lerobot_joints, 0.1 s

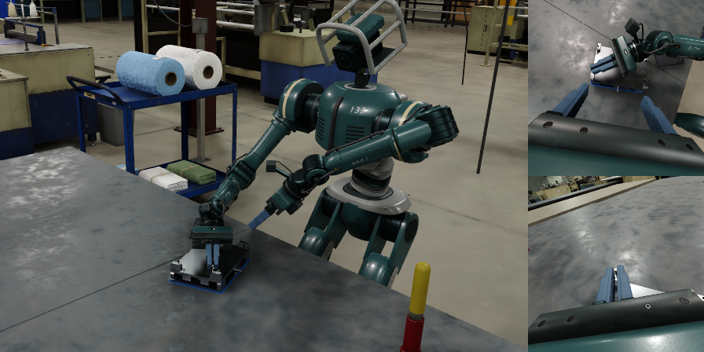R joints 35 19 -42 74 -105 28 -45, 620 -17 76, 61 72 -33, 77 -63 4, 6. L joints -65 144 51 100 132 -26 -35, 518 60 208, 24 -62 -74, -94 -35 0, 90. Torso joints 374. Base. Camera 1496 991 816, -68 -65 -34, -70 72 3
{"right_j1.pos": 35.0, "right_j2.pos": 18.7, "right_j3.pos": -42.2, "right_j4.pos": 74.4, "right_j5.pos": -105.3, "right_j6.pos": 27.5, "right_j7.pos": -44.7, "right_grip.pos": 5, "left_j1.pos": -65.1, "left_j2.pos": 144.0, "left_j3.pos": 51.1, "left_j4.pos": 100.3, "left_j5.pos": 132.2, "left_j6.pos": -25.7, "left_j7.pos": -34.7, "left_grip.pos": 82, "t1.pos": 373.7, "forward.pos": 0.0, "left.pos": 0.0, "turn_left.pos": 0.0}

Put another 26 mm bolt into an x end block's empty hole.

{"right_j1.pos": 34.8, "right_j2.pos": 18.6, "right_j3.pos": -42.2, "right_j4.pos": 74.0, "right_j5.pos": -104.7, "right_j6.pos": 27.3, "right_j7.pos": -45.6, "right_grip.pos": 0, "left_j1.pos": -65.1, "left_j2.pos": 144.0, "left_j3.pos": 51.2, "left_j4.pos": 100.3, "left_j5.pos": 132.2, "left_j6.pos": -25.7, "left_j7.pos": -34.7, "left_grip.pos": 82, "t1.pos": 373.7, "forward.pos": 0.0, "left.pos": 0.0, "turn_left.pos": 0.0}
